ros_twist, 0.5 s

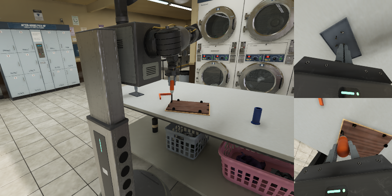R 537 22 176, -1 1 -100, 77 -64 -1, 34. L 562 470 42, 1 -1 -100, -65 76 -1, 2. Base. Camera -520 -654 492, 70 64 -32, 66 -75 -5

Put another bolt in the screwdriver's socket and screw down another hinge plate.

right_twist: {linear: {x: 0.001, y: -0.001, z: -0.005}, angular: {x: 0.00, y: 0.00, z: 0.00}}
right_gripper: {position: 0.024}
left_twist: {linear: {x: -0.039, y: -0.145, z: 0.026}, angular: {x: -0.15, y: -0.16, z: -1.48}}
left_gripper: {position: 0.000}
cmd_vel: {linear: {x: 0.000, y: 0.000}, angular: {z: 0.000}}
